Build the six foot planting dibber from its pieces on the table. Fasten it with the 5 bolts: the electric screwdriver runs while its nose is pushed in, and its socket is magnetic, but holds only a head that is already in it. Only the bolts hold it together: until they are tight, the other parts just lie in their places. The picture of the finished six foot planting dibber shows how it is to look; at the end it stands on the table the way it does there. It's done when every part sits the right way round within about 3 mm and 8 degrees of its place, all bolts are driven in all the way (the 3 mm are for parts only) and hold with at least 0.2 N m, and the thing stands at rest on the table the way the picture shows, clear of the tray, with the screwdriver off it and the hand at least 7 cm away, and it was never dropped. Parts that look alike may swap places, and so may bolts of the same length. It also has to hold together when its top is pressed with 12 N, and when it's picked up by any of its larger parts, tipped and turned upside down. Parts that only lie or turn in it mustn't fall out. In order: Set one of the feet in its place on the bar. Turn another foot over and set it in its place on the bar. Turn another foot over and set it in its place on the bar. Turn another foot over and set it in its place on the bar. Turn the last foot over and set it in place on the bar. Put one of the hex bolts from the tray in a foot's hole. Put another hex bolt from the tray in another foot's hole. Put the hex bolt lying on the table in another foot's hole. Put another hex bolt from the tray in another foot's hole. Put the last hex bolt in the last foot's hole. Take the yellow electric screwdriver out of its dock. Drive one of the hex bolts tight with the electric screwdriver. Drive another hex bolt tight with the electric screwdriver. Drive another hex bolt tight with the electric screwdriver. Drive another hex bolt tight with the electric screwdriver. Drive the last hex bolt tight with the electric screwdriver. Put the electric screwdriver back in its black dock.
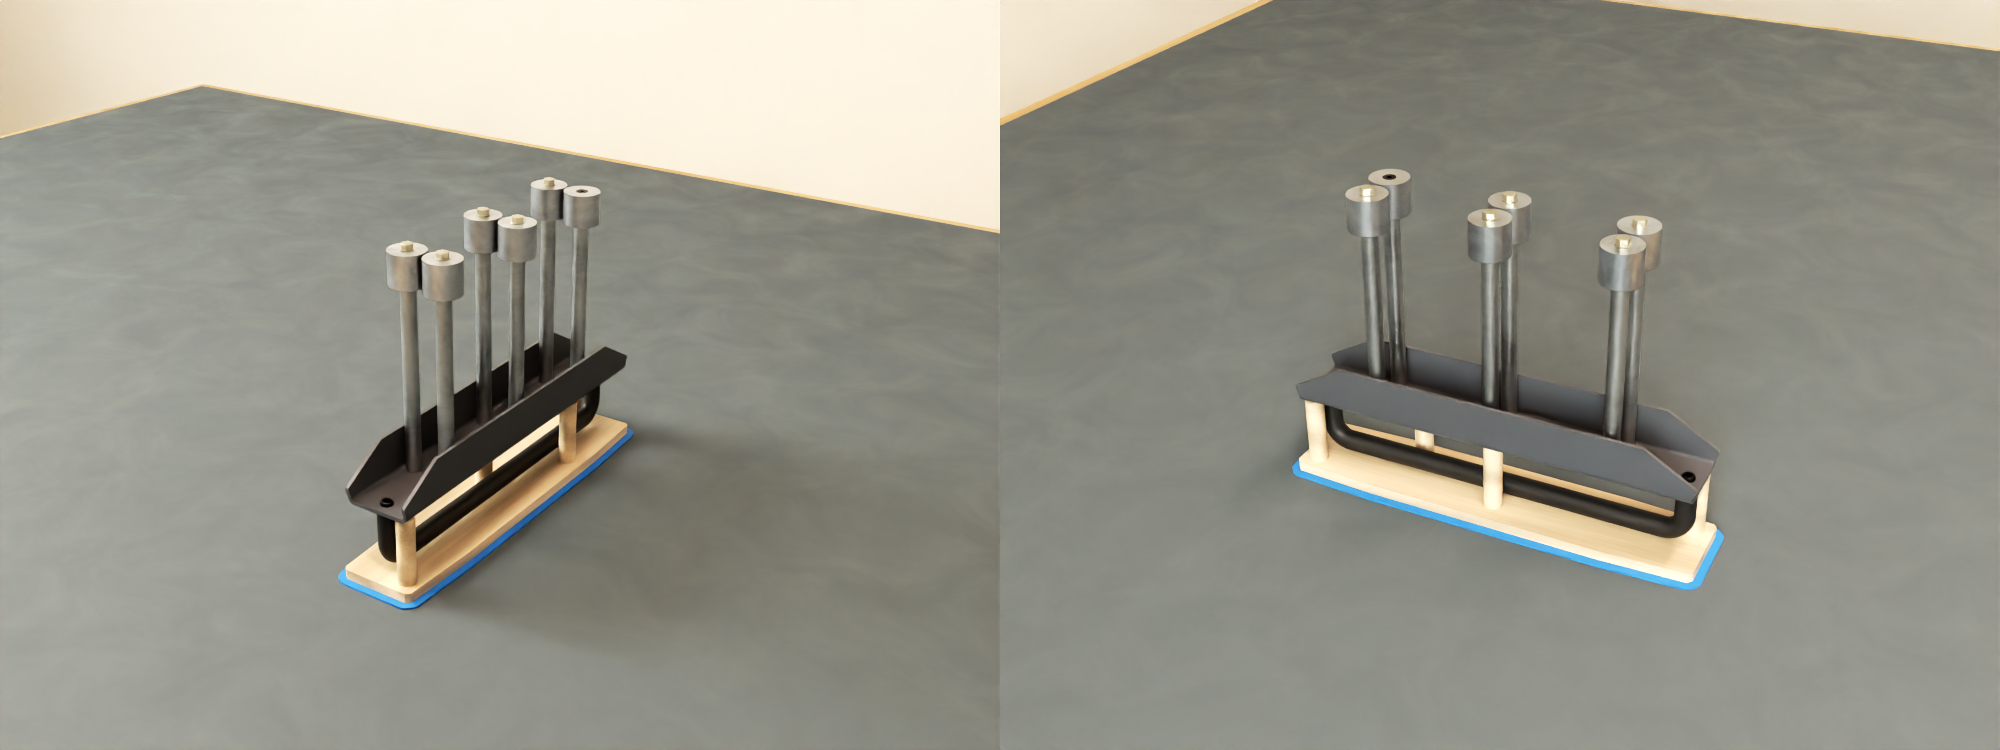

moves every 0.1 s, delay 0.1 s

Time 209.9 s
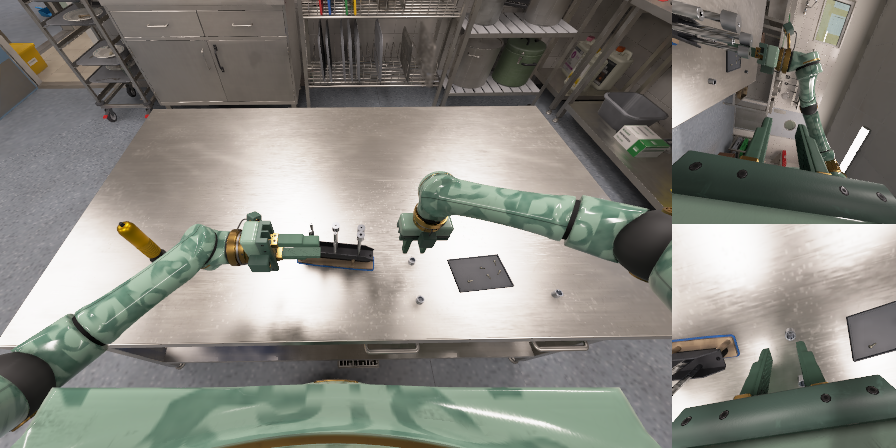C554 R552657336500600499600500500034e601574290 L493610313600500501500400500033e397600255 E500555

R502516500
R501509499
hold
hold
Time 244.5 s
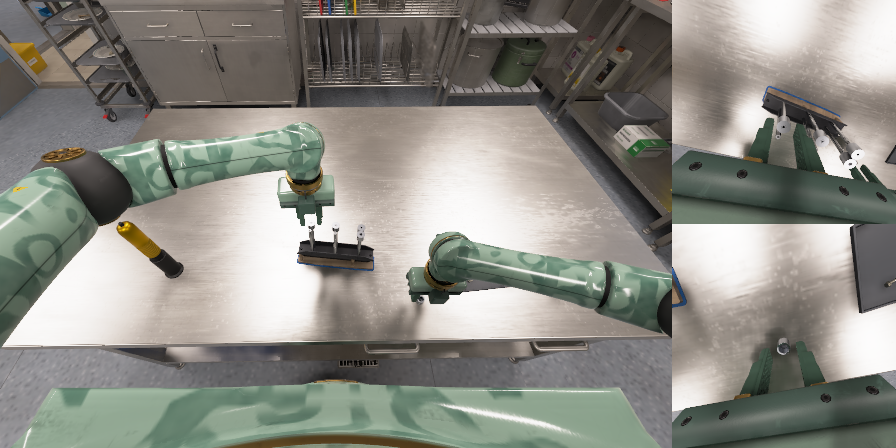C554 R554665308500600500600500500034e612582274 L487628341501600500600499506028e423561306 E500555

R500506499 L504483497500500489500
R501504499 L505483494500501486500
L507486492500501483500
R500500500500500500466 L509489491500501481504
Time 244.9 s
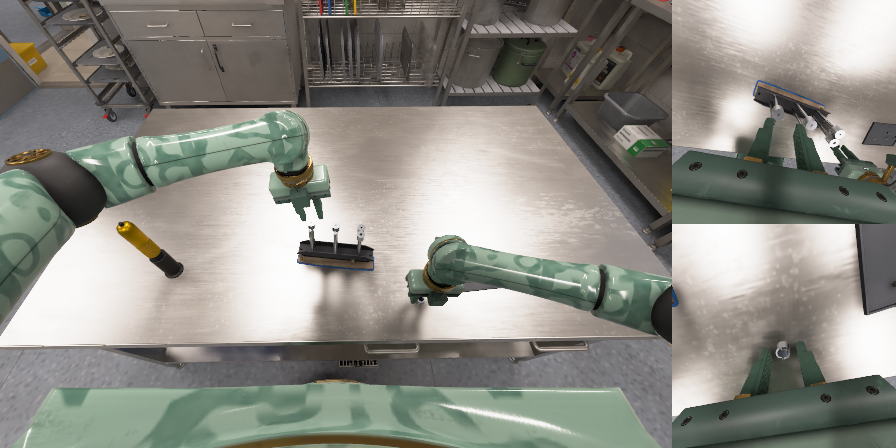C554 R554667308500600500600500500034e611583273 L489621339520598501598480505028e414562303 E500555

L510491490500501480500
L510492488500501480500
L509494487500500480500
L509495486500500480500
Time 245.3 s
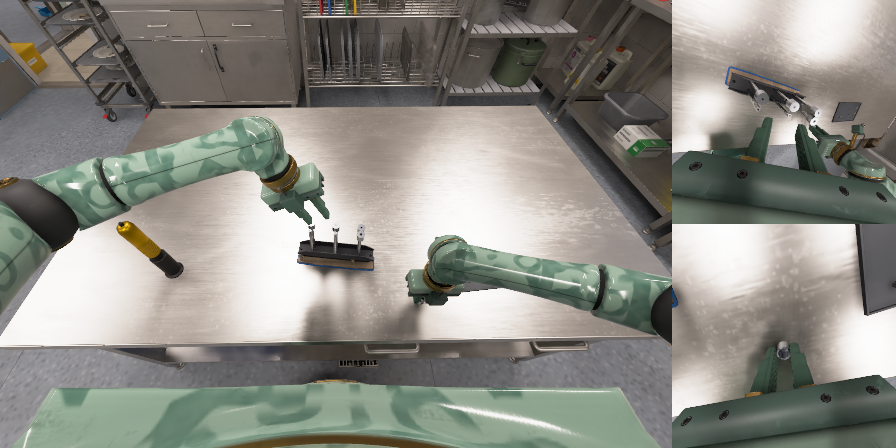C554 R554667308500600500600500500018e611583273 L493617334550587501587450504032e405568296 E500555

L510496485501501480500
L511496485501501480500
L511496485500501480500
L510495486500501480500
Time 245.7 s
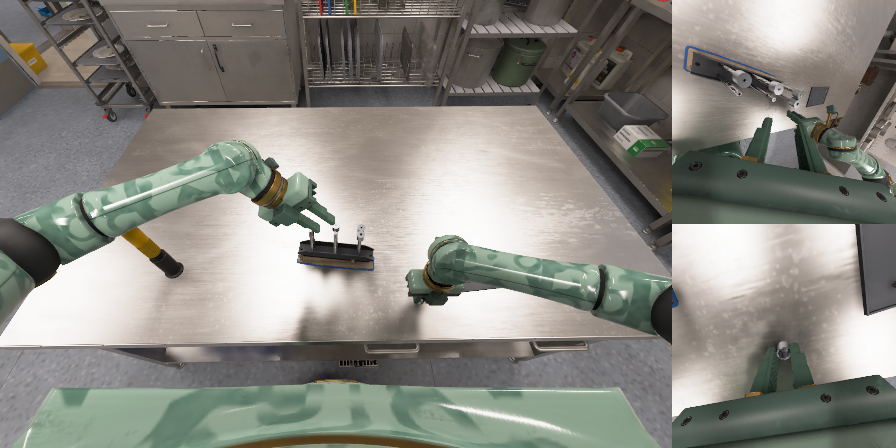C554 R554667308500600500600500500018e611583273 L497616329570572501572430503032e399576287 E500555

L509496486501500480500
L509496486501500480500
L509496486500500480500
L509495486500501480500
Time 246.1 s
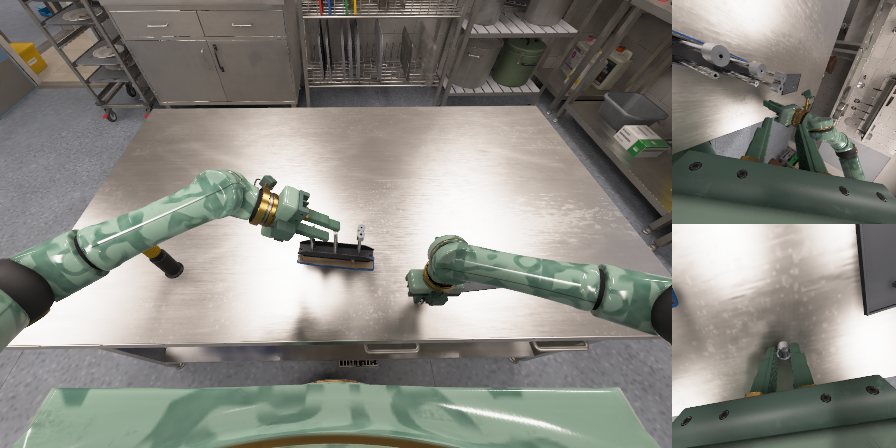C554 R554667308500600500600500500018e611583273 L500614323587549501549413502032e396585277 E500555

L509495485501501480500
L508495485501500480500
L507494486501500480500
L507493487501500481500
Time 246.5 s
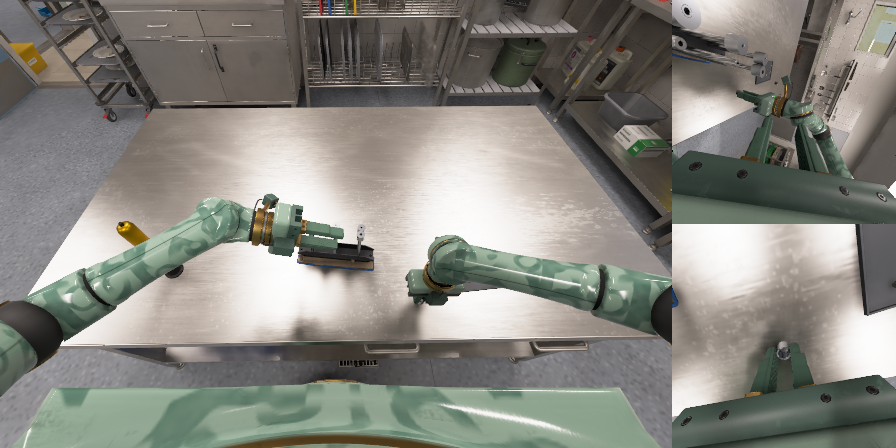C554 R554667308500600500600500500018e612583274 L503612318597523501523403501032e398595267 E500555

L507494489500500483500
L505495490500500486500
L503496493501500490500
L502497495501500494500
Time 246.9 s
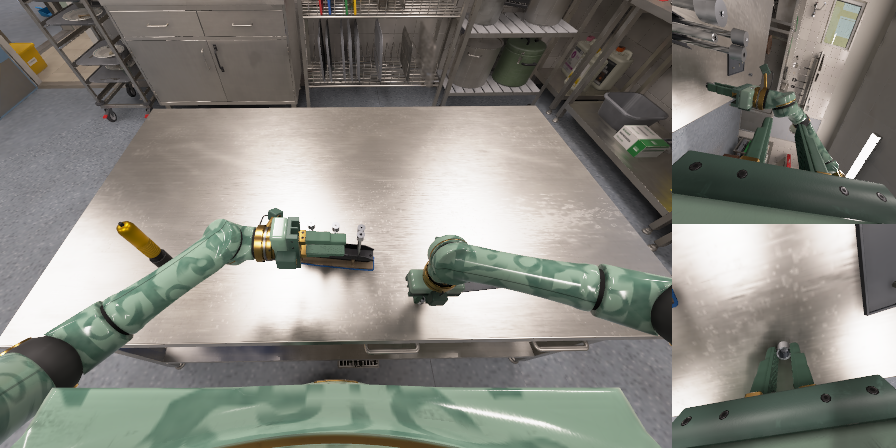C554 R554667308500600500600500500018e611583274 L505610314600503501503400500032e403602259 E500555

L502498497500501497500
hold
hold
hold
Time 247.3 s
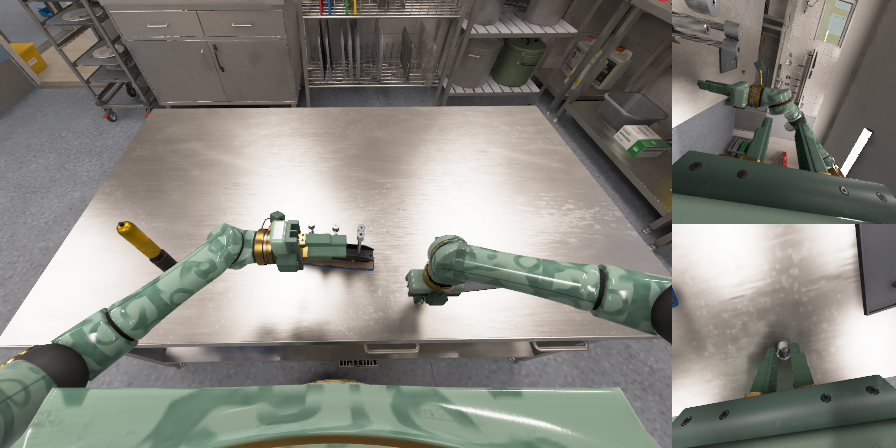C554 R554667308500600500600500500018e611583273 L505609313600500501500400500032e404603258 E500555

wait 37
R499497500
R499494500500500501500
R499488500500500503500
R499483500500500506500
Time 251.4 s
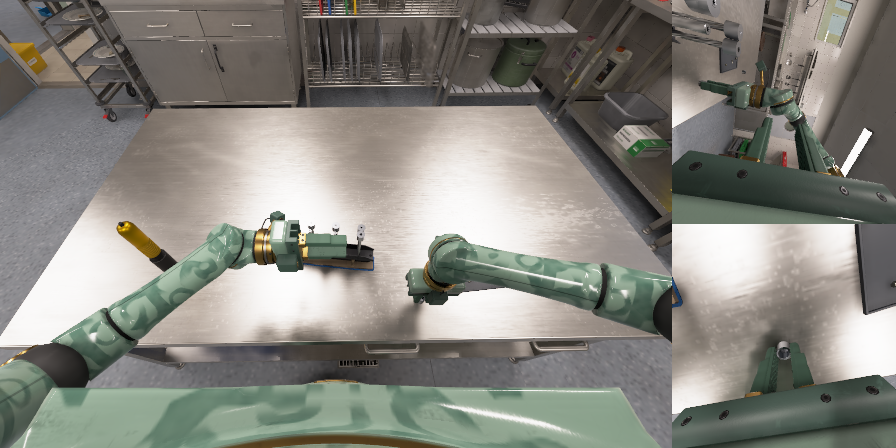C554 R554663308497600500600503500018e613582273 L505609313600500501500400500032e404603258 E500555

R496479500500500511500
R493476501499500515500
R491473501499500517500
R490472501500500519500
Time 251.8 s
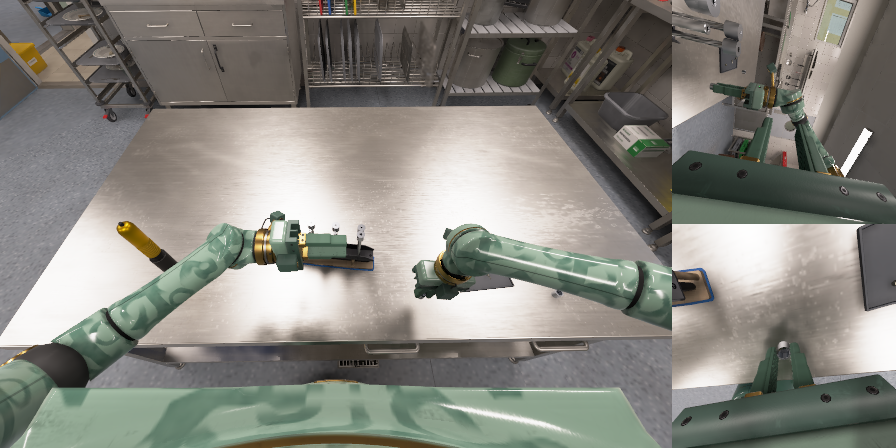C554 R551655308479598499598521500018e619576270 L505609313600500501500400500032e404603258 E500555

R488474501500500520500
R488474502500500520500
R487474502500500520500
R485474503500499520500
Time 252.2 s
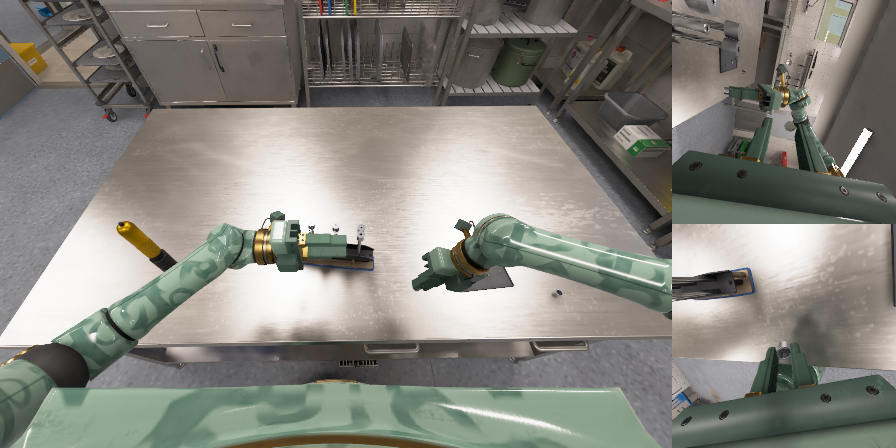C554 R546644309453588499588547500018e625572265 L505609313600500501500400500032e404603258 E500555

R484474504499499521500
R484475504499500521500
R483475504500500520500
R482476503500500520500
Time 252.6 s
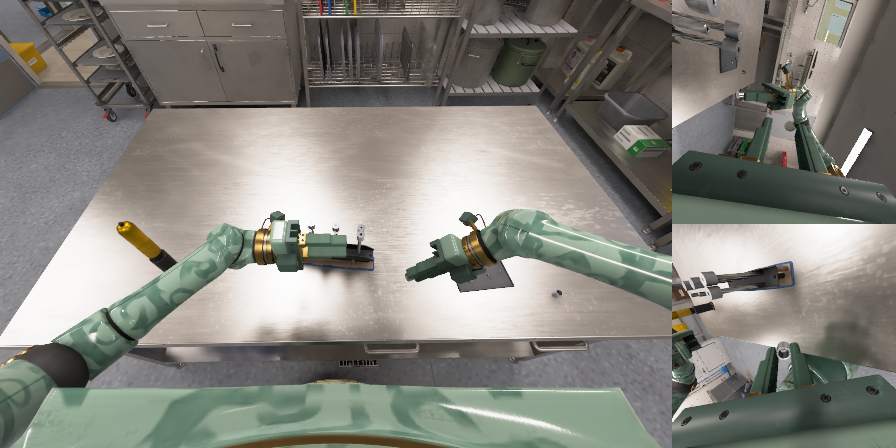C554 R539632311427568498568573501018e626571262 L505609313600500501500400500032e404603258 E500555

R481476502500500520500
R480477502500500520500
R480477502500500520500
R481477502500500520500
